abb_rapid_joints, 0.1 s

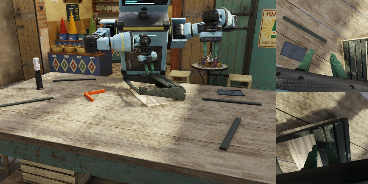R joints 114 14 -88 118 87 -82 -97, 343 40 117, -7 18 -98, -34 92 20, 22. L joints 151 71 -106 115 95 -88 43, 484 370 254, 26 0 -97, 1 -100 0, 44. Torso joints 367. Base. Camera 1869 -11 498, -95 -2 -32, -1 100 -1
T_ROB_R: MoveAbsJ [114.3,14.0,-87.9,117.6,87.1,-82.0,-97.3], vmax, fine, tool0;
T_ROB_R: g_MoveTo 22.5;
T_ROB_L: MoveAbsJ [151.3,70.9,-105.7,114.9,94.7,-87.7,43.3], vmax, fine, tool0;
T_ROB_L: g_MoveTo 44.5;
Set_torso [367.2];
Set_base [0.0,0.0,0.0];

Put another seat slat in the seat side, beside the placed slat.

T_ROB_R: MoveAbsJ [114.2,13.9,-88.0,117.2,87.5,-82.2,-97.6], vmax, fine, tool0;
T_ROB_R: g_MoveTo 0.1;
Set_base [-0.1,-0.2,0.0];
